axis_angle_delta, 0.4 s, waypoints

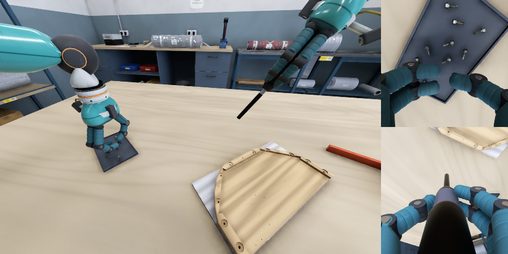R 530 -112 218, 1 42 -91, -92 35 16, 19, tips 0 -17 144, 12 19 146, -12 18 146. L 425 296 28, 0 0 -100, 99 -11 0, 10, tips 0 14 129, 12 -12 130, -12 -13 131. Base. Head 12 36. Camera 194 18 297, 79 16 -59, 20 -98 0

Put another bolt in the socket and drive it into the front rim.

right position: 0.0 0.0 0.1; gripper: 0.4; thumb: 0.0 2.8 -1.5; index: 0.0 -2.4 -1.0; middle: 0.0 -2.3 -1.0
left position: 0.0 -0.1 -0.3; rotation: -0.31 -0.81 0.50 0.2; thumb: 0.0 -0.1 0.0; index: 0.0 0.0 0.0; middle: 0.0 0.0 0.0
base: 0.0 0.0 0.0
head: -0.1 0.0
